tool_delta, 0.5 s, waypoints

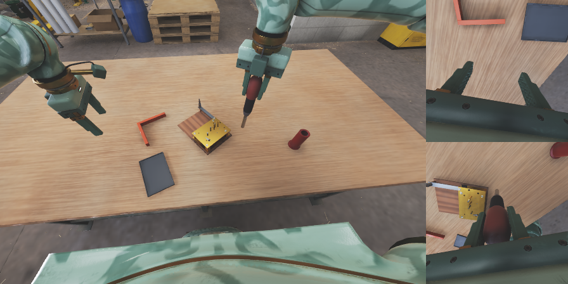R 116 272 346, -1 100 0, 91 1 -42, 35. L -350 331 290, 0 100 0, 29 -1 -96, 80. Base. Camera 513, 0 84 54, 100 0 0

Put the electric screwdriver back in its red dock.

R554692472499500500490 L500500500500500500500 B500500500
